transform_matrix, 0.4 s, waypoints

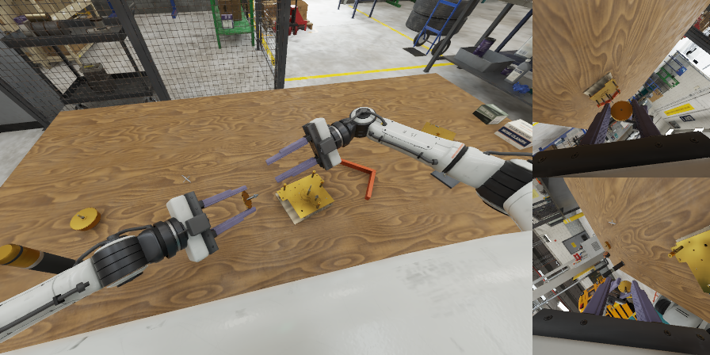R 436 -102 168, -17 93 -32, -58 -36 -73, 45. L 374 -10 144, 47 -80 -37, 82 24 52, 47. Base. Head -12 54. Camera 141 -15 553, 58 -12 -81, -21 -98 0
right matrix: 0.798 -0.578 -0.171 0.436 -0.060 -0.358 0.932 -0.102 -0.600 -0.733 -0.320 0.168; gripper: 0.045
left matrix: 0.335 0.818 0.468 0.374 0.544 0.238 -0.805 -0.010 -0.769 0.524 -0.365 0.144; gripper: 0.047
base: 0.000 0.000 0.000
head: -0.208 0.941

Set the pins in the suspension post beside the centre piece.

right matrix: 0.798 -0.578 -0.171 0.436 -0.059 -0.357 0.932 -0.102 -0.600 -0.733 -0.319 0.168
left matrix: 0.334 0.817 0.470 0.425 0.540 0.242 -0.806 -0.037 -0.772 0.523 -0.361 0.146; gripper: 0.037
